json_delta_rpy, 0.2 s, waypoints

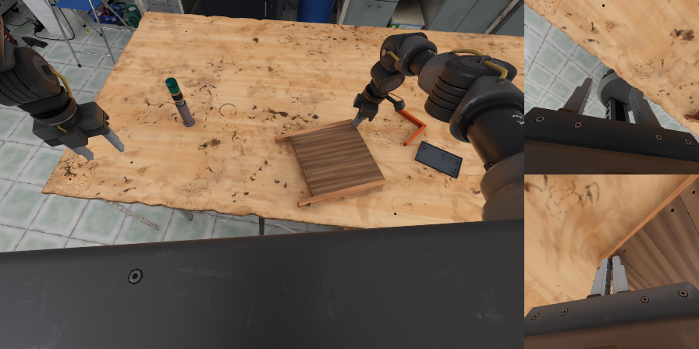R 630 -389 55, 1 4 -100, -94 34 1, 6. L 419 350 269, 0 0 -100, 26 -96 0, 60. Base. Camera 112 -4 721, 44 -3 -90, -6 -100 0

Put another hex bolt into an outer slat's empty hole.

{"right": {"position": {"x": -0.8, "y": 1.1, "z": -2.2}, "grip": 0.00}, "left": {"position": {"x": 0.0, "y": -0.1, "z": 0.0}}, "base": {"forward": 0.0, "left": -0.1, "turn_left": 0.0}}
